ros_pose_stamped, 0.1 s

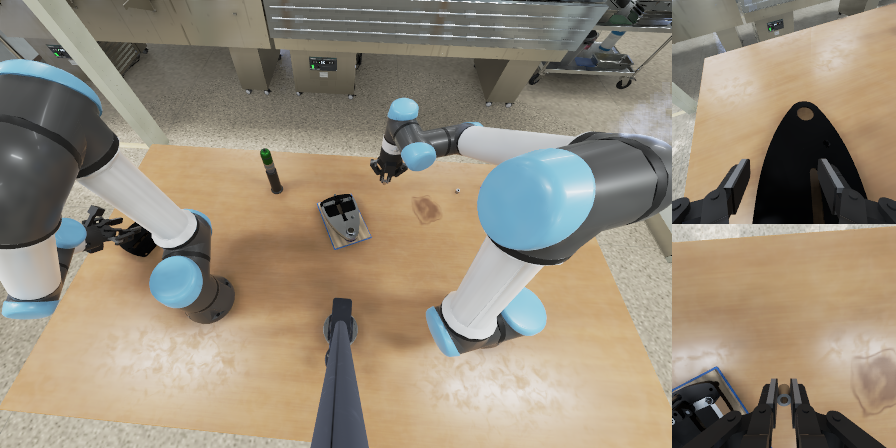R 517 -125 106, 0 0 -100, -6 -100 0, 13. L 264 751 71, 70 -15 -70, -32 -94 -12, 68. Camera -95 5 846, 48 4 -88, 8 -100 0
right_pose: {position: {x: 0.5174, y: -0.1254, z: 0.1060}, orientation: {x: -1.000, y: 0.031, z: -0.001, w: 0.001}}
right_gripper: {position: 0.0129}
left_pose: {position: {x: 0.2638, y: 0.7506, z: 0.0709}, orientation: {x: 0.905, y: -0.176, z: 0.388, w: 0.007}}
left_gripper: {position: 0.0682}

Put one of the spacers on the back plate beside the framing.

right_pose: {position: {x: 0.5062, y: -0.0803, z: 0.1073}, orientation: {x: -1.000, y: 0.031, z: -0.003, w: 0.004}}
right_gripper: {position: 0.0086}
left_pose: {position: {x: 0.2636, y: 0.7508, z: 0.0709}, orientation: {x: 0.904, y: -0.176, z: 0.389, w: 0.007}}
